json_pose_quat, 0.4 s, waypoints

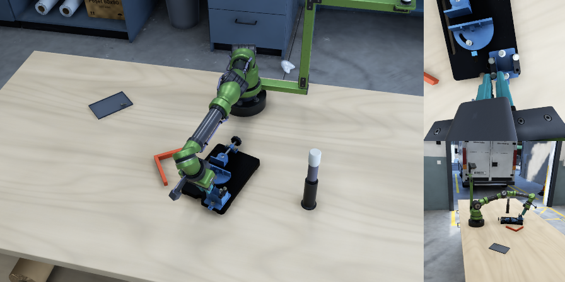R 521 -3 95, -36 11 -93, 29 96 0, 11. Camera 1487 334 1287, -68 -22 -70, -26 97 -5
{"arm": {"position": [0.521, -0.003, 0.095], "rotation": [0.188, -0.143, -0.971, -0.027], "gripper": 0.011}}

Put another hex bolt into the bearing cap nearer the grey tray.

{"arm": {"position": [0.521, -0.003, 0.093], "rotation": [0.192, -0.143, -0.971, -0.027], "gripper": 0.000}}
